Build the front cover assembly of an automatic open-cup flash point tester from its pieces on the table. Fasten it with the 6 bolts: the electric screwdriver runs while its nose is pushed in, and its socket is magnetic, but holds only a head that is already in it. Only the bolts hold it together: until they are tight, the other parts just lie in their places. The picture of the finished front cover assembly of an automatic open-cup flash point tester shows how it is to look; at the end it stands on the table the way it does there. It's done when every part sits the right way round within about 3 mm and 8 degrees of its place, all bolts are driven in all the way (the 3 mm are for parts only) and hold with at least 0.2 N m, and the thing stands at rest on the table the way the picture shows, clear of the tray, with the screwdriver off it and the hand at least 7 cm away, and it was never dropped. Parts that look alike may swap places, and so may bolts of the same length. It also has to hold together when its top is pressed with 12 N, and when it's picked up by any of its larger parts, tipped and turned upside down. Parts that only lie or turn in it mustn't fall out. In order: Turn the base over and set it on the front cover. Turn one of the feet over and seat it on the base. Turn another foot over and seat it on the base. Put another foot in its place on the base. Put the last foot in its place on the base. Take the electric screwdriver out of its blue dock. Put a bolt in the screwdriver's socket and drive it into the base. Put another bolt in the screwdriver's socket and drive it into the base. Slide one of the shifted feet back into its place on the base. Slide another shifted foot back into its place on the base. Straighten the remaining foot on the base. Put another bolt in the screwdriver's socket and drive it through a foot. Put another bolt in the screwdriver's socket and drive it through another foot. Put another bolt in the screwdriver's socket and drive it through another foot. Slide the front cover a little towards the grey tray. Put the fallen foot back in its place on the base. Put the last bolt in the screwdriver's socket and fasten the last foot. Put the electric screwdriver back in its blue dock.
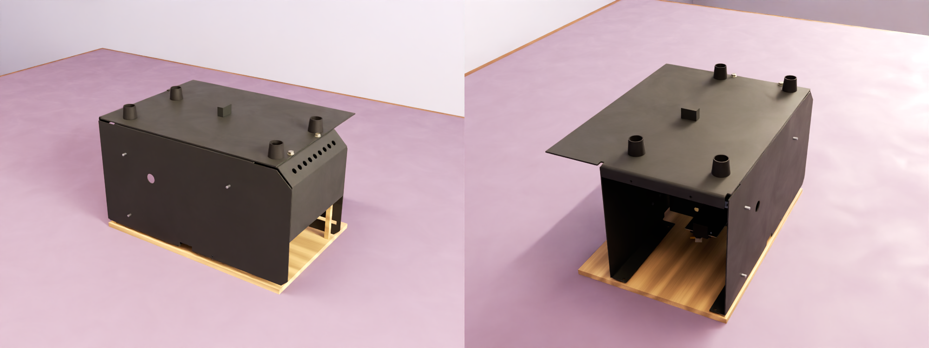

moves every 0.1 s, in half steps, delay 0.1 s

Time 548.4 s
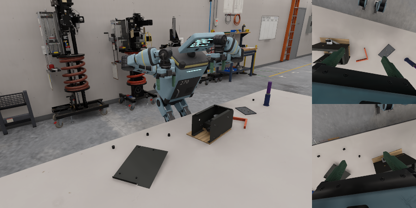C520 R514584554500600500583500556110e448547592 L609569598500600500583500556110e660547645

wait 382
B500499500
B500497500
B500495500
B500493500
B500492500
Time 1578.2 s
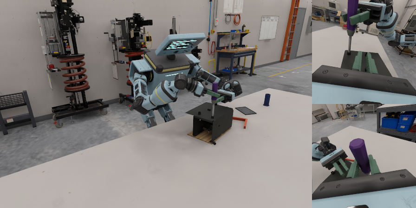C520 R583582502593537497497499400027e474605532 L584599525419514443442500582014e634606632

hold
R502510501
hold
hold
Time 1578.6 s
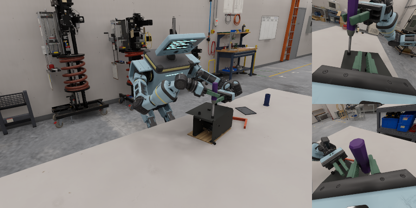C520 R583582502593537497497499400027e474605532 L584599525419514443442500582014e634606632

R503508499
hold
R503510499
hold
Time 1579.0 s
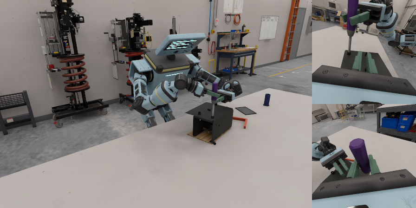C520 R583582502593537497497499400027e474605532 L584599525419514443442500582014e634606632

hold
hold
hold
hold
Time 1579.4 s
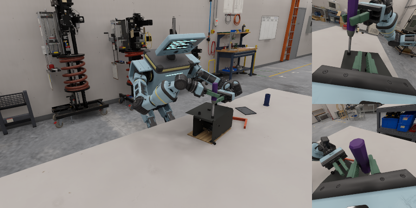C520 R583582502593537497497499400027e474605532 L584599525419514443442500582014e634606632

hold
hold
Re472472488
hold
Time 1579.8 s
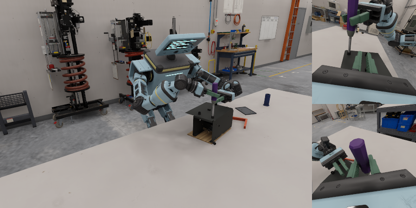C520 R583582502593537497497499400027e474605532 L584599525419514443442500582014e634606632

hold
hold
R503506499
R503502499
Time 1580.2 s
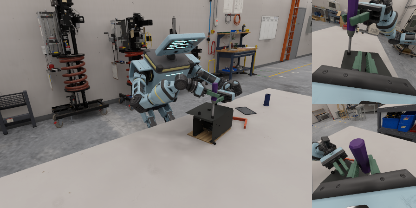C520 R583582502593537497497500400027e471601531 L584599525419514443442500582014e633605632

R502498501
R502496501
R502494501
R500488500
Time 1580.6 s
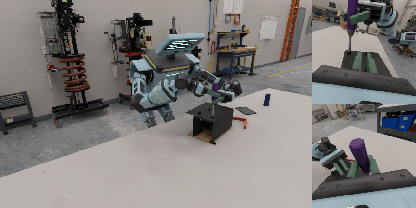C520 R583582502593538497497500400027e471600530 L584599525419514443442500582014e633605632

R500484500
R499480502
R499488502
R500490500
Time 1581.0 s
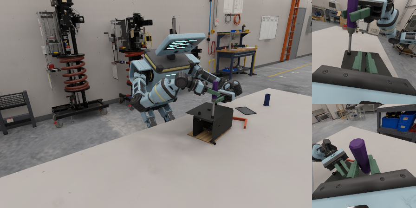C520 R583580502593538497497500400027e472599530 L584599525419514443442500582014e633605632

R498494499
hold
R500498500
hold
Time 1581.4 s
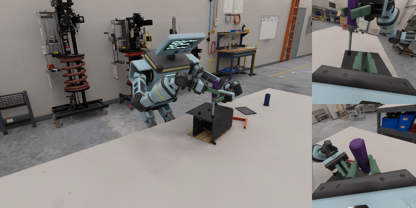C520 R583578502593538497497500400027e472599530 L584599525419514443442500582014e633605632

hold
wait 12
R499494502 L505500503501496498500
R499484502 L512500511503490495500
R499464502 L527502524508480491500
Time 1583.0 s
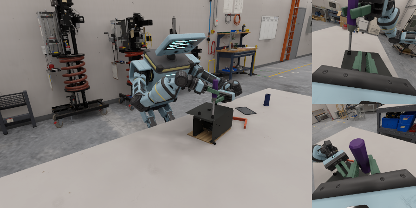C520 R583578502593538497497500400027e472598530 L585600525420515442441500581014e634605633

R500444500 L544506538512468486500
R500434500 L556508549516462484500
R502434501 L558508553517460485500
R500440500 L557508551518460488503
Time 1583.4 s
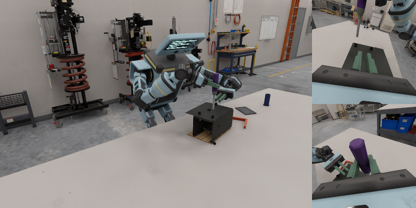C520 R583567502593538497497500400027e474592528 L593601533436527428425500567014e645598647

R498450499 L554508552520462489500
R498462499 L554508552518464491495e521460558
R500470500 L557506551520462492500
R503478499 L564510559525456493500
